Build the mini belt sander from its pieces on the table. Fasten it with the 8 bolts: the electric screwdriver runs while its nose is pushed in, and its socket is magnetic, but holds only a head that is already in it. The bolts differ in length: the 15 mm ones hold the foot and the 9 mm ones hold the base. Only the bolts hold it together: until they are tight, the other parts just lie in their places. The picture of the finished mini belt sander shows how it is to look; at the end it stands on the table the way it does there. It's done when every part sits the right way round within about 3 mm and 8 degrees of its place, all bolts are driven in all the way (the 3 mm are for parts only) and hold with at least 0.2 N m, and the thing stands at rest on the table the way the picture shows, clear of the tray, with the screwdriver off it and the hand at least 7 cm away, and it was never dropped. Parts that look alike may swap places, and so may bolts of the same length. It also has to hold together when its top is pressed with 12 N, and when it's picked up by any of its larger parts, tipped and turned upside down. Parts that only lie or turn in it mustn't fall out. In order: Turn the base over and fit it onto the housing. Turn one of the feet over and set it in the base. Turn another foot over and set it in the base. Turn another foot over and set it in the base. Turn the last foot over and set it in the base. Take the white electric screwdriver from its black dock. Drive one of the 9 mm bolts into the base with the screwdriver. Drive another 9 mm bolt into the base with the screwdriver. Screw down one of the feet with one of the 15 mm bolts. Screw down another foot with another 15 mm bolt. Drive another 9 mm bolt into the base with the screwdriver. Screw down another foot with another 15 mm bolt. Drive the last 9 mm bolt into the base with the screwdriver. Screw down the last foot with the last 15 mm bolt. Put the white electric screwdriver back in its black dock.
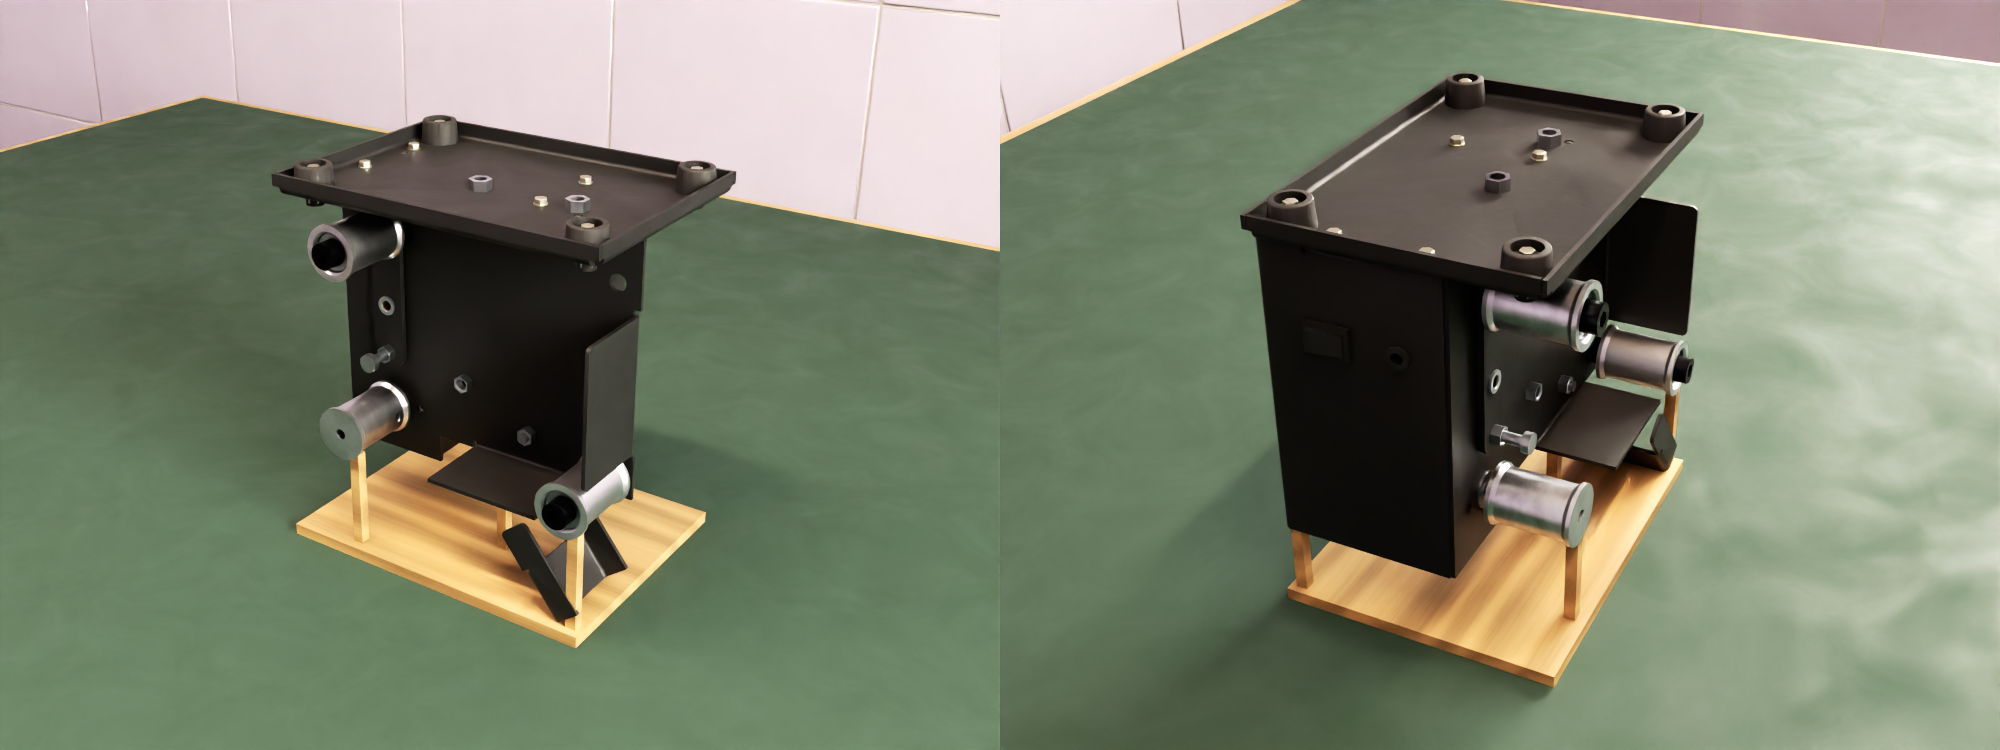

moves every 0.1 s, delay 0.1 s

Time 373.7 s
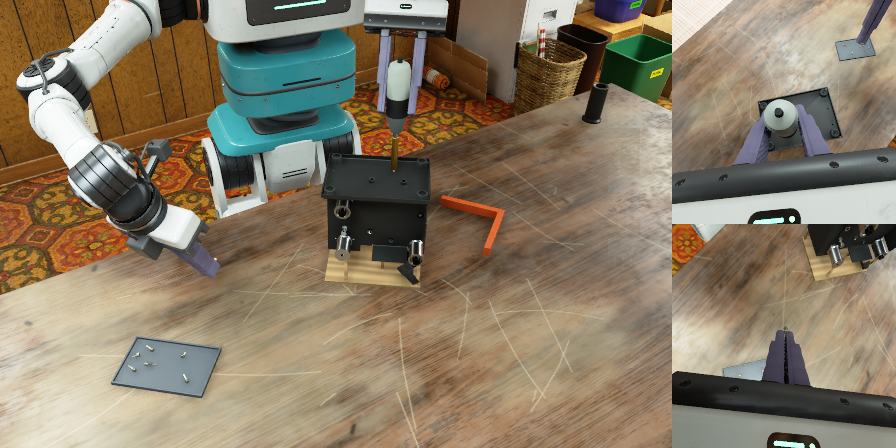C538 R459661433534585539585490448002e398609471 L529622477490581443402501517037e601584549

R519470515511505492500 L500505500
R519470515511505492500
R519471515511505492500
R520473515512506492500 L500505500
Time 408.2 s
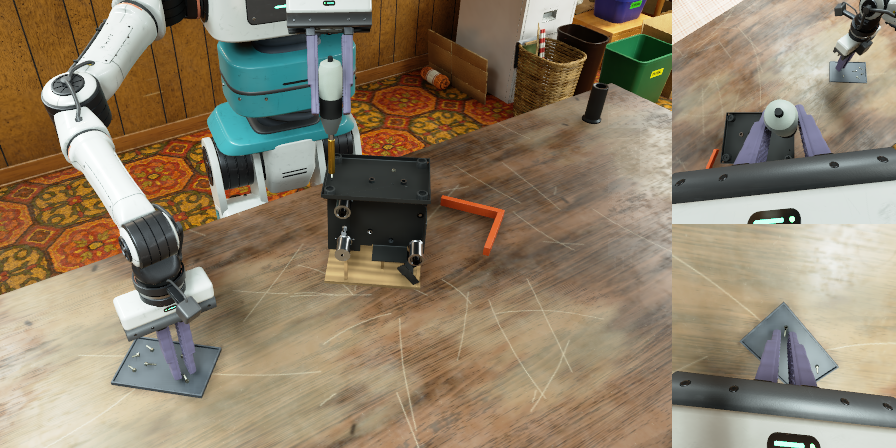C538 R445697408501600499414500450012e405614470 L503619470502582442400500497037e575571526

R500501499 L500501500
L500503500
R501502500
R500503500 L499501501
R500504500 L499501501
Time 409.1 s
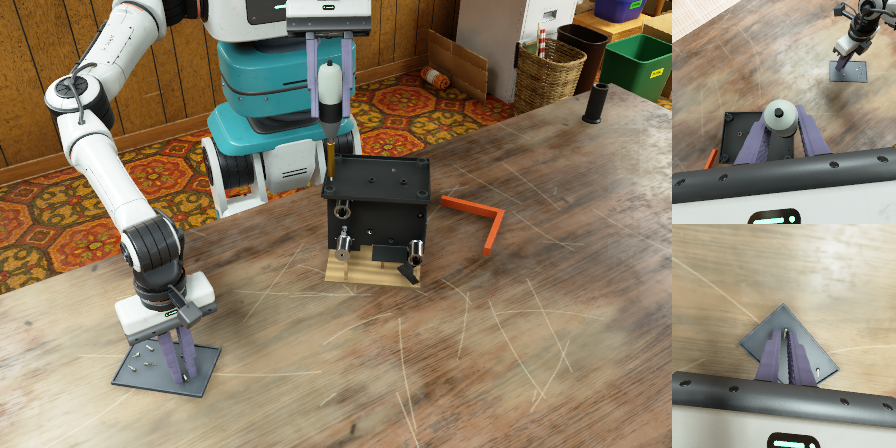C538 R445699408501600499414500450012e406615470 L503620470502581442400500497037e575572526

L500500500
L500500500
hold
hold
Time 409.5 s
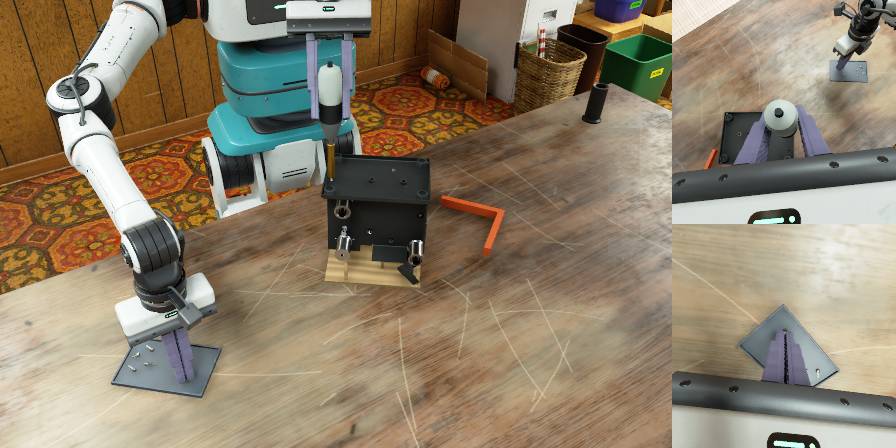C538 R445699408501600499414500450002e407615470 L503621470502582442400500497037e575572526

hold
L500499501
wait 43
R500498500 L500500500
R500497500 L499502500
R501493501 L500503501
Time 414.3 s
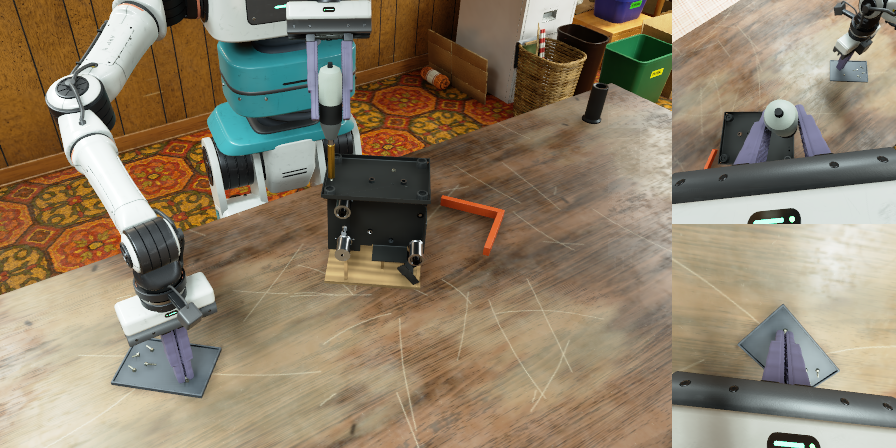C538 R445699408501600499414500450002e406615470 L503621470502582442400500497037e575573526

R503490502499499499500 L500504501
R506487503497498496500 L500505500
R509486506496497494500 L500506500
R513486509495495492500
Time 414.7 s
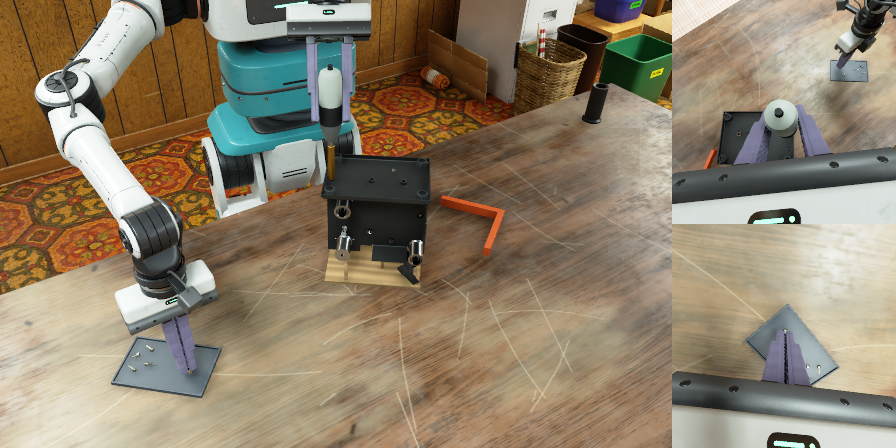C538 R447694409505600496415502448002e403614471 L503622470502581442400500497037e575573526

R517486511494494490500e473494509
R519485511493493489500 L500504500
R520484511493493488500
R520485512494493488500 L500505500
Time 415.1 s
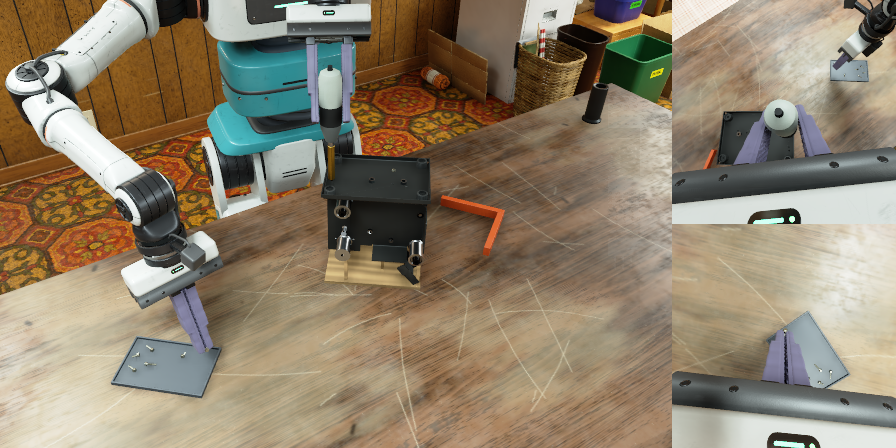C538 R455687414522596486422509438002e388611476 L503622470502581442400500497037e575573526

R520484511493493488500
R520484512493493489500
R520484512493493489500
R520484512493493488500 L500505500
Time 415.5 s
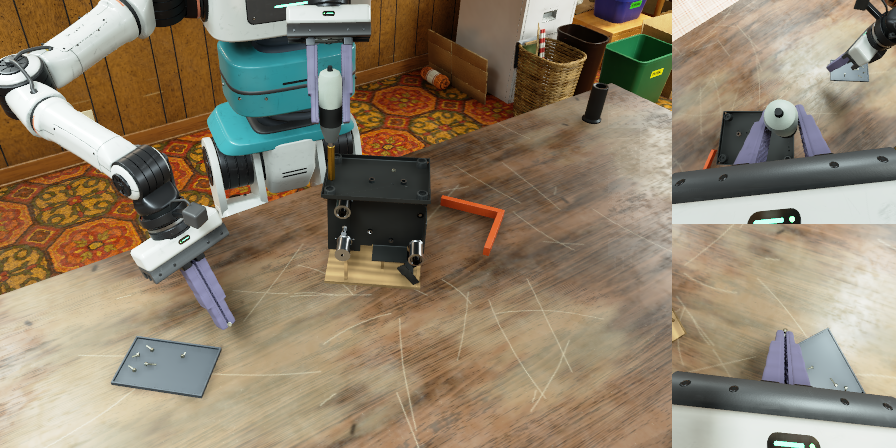C538 R464679420540589479431514429002e380611481 L503622470502581442400500497037e575573526

R521483513492493488500
R520483513492493489500 L500504501
R519483512493493489500
R519484512493493488500
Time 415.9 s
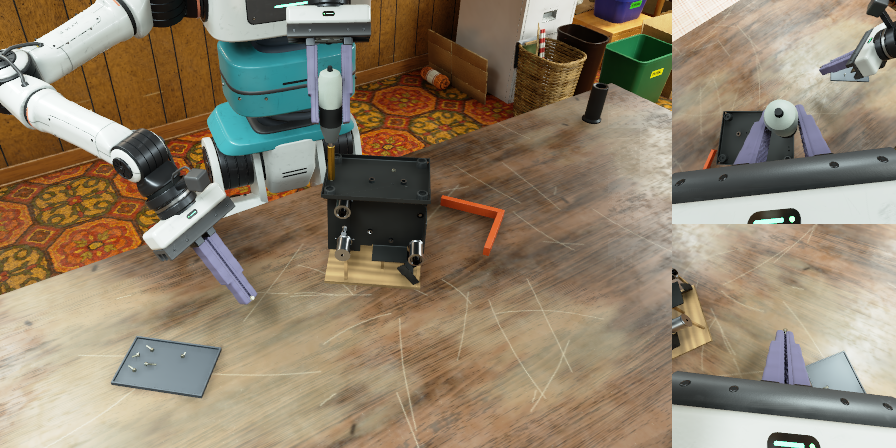C538 R473672425557578474442516421002e374611486 L503622470502581441400500497037e575573526

R520484513492493488500 L500505500
R520483513492493489500
R519482513493493489500
R519482513493492488500
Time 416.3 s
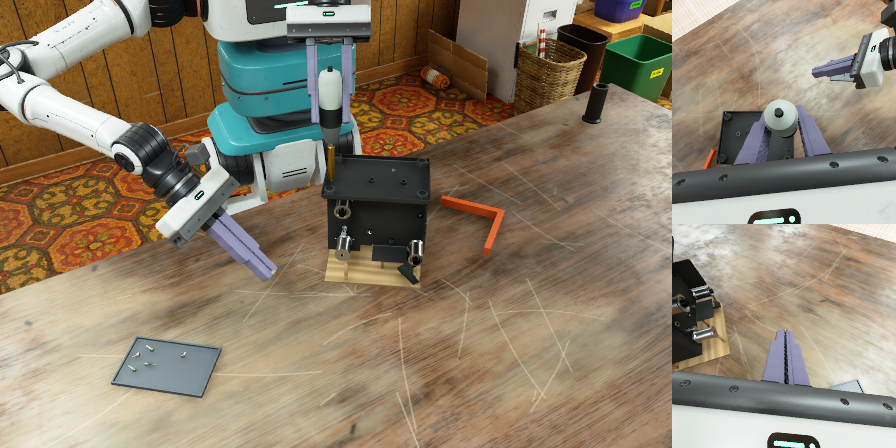C538 R482664431572563472453516413002e370612489 L503623470502581442400500497037e575573526

R519483512492492488500 L500505500
R519483512492493489500
R519482513493493489500 L500505500
R519481514493493488500 L500505500
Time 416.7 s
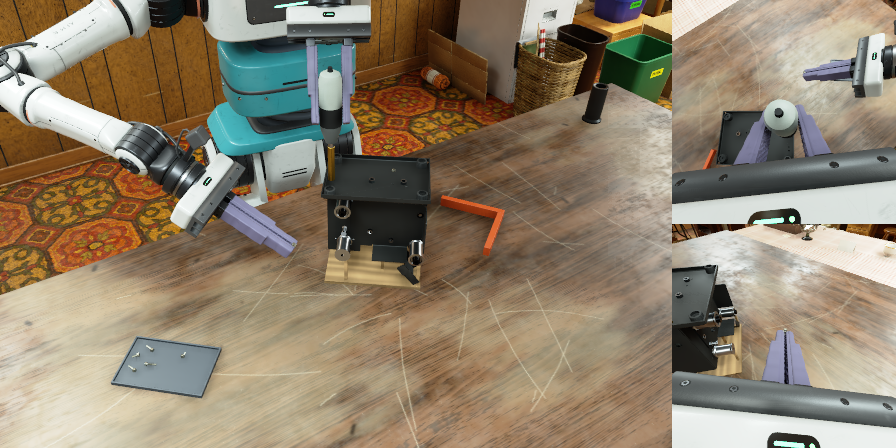C538 R489657436584549474464513407002e369613491 L503623470502581442400500497037e575573526

R518482514492493488500
R518482514492493489500
R518482514492493489500
R517482513493493489500
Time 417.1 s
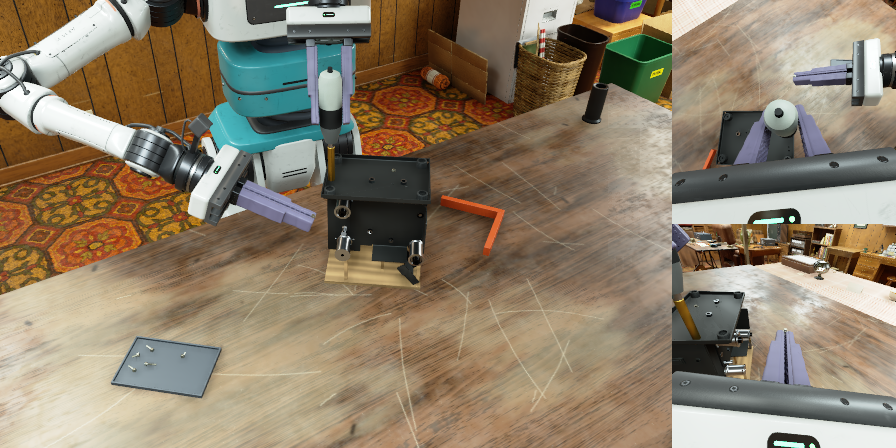C538 R497649442593530479476507403002e369618493 L503623470502581442400500497037e575573526

R514483512494494490500 L500505500
R511485509495496493500
R508487507496497495500
R505491504498498497500
